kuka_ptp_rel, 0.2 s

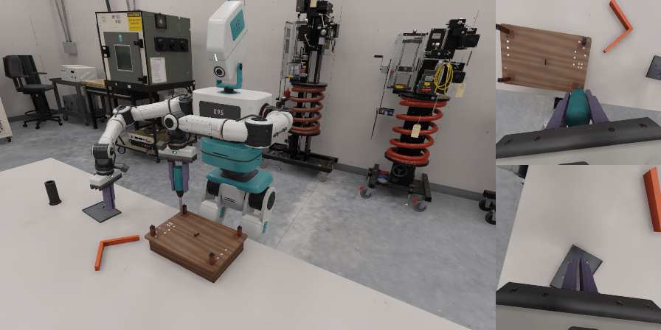R joints 72 57 -89 93 -103 78 -67, 474 -338 37, 2 -5 -100, 96 26 0, 7. L joints 95 12 -91 99 -86 90 103, 392 -13 189, 1 0 -100, 26 -97 0, 37. Torso joints 357. Base. Camera 1070 628 687, -81 -42 -40, -48 88 4

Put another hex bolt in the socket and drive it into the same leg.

R: PTP_REL {A1 -0.58, A2 0.23, A3 1.01, A4 -0.88, A5 0.51, A6 0.64, A7 10.59}
R: GRIP(9.8)
L: GRIP(0.0)
